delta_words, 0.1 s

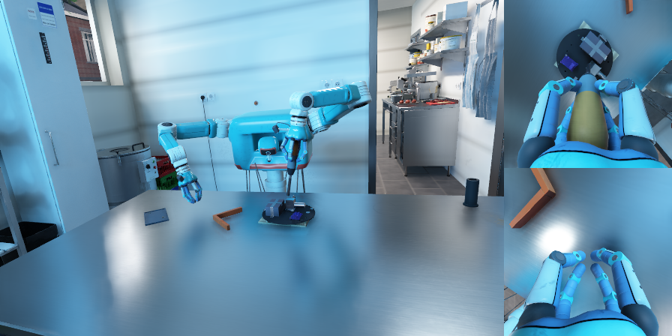R -290 428 1221, 30 93 -22, -65 37 67, 16, tips 0 -14 123, 14 0 123, 0 15 124, -14 0 123. L 134 253 1093, -20 98 -1, -87 -17 46, 26, tips 0 22 122, 19 0 122, 0 -18 122, -18 0 122. Base. Camera 483, -2 24 97, 100 9 0

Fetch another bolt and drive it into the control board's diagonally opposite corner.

R left 44 up 1 near 15 tipaway 10 cw 18 tipleft 1 open 1t500499501i499500500m500500500r499500500 L right 22 down 8 near 30 ccw 6 tipright 6 close 15t500473483i459493463m500541463r540492467 B500500500
